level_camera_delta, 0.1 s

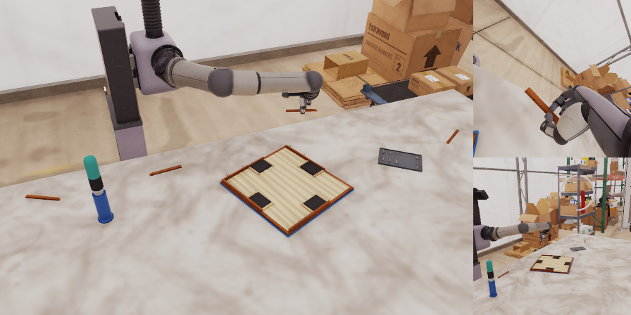R 235 790 1295, 0 100 2, 9 -2 100, 0, tips 15 30 90, 15 48 91, 6 38 53, -8 36 47. Base. Camera 914, 0 61 79, 100 0 0

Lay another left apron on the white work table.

R500500500500500500501t500505497i501495498m500500499r500499501 B565499500
